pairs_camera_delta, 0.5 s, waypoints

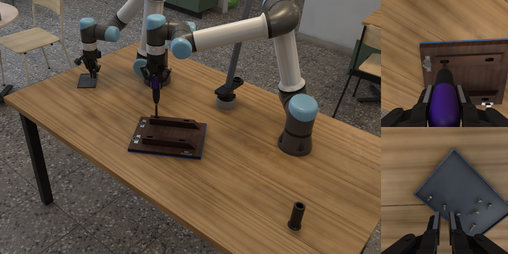R -515 -280 2149, -4 81 59, -74 -42 53, 12. L -148 -186 1752, -4 81 58, 98 14 -12, 31. Camera 1866, 4 -81 -59

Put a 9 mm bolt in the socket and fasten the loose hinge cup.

R: position x=+0 y=+0 z=+0 | L: position x=+0 y=+5 z=+3 grip=-10
